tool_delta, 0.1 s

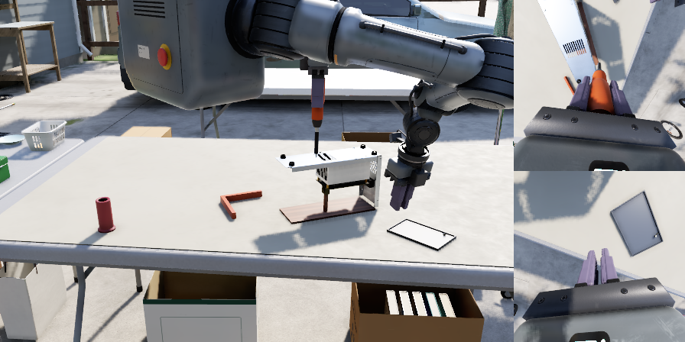R 333 513 1113, -9 97 21, 92 0 40, 12. L 149 295 1267, -1 100 0, -14 0 -99, 35. Base. Camera 642, -1 36 93, 100 2 0

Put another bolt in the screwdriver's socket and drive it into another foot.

R484496502500481504500 L457496496500499500490 B500500500
